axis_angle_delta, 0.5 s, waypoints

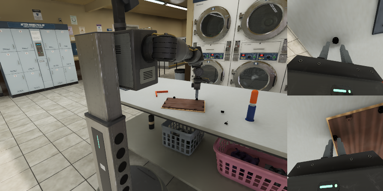R 666 -178 50, 0 -1 -100, -94 -34 0, 14. L 432 593 33, 0 0 -100, 84 -55 0, 34. Base. Camera -520 -654 492, 70 63 -32, 66 -75 -5

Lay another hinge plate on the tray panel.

right position: -0.1 -0.2 2.3; rotation: 0.06 0.41 0.91 0.1
left position: -0.1 -0.1 -1.9; rotation: 0.42 -0.85 0.32 0.4
base: 0.0 0.0 0.0
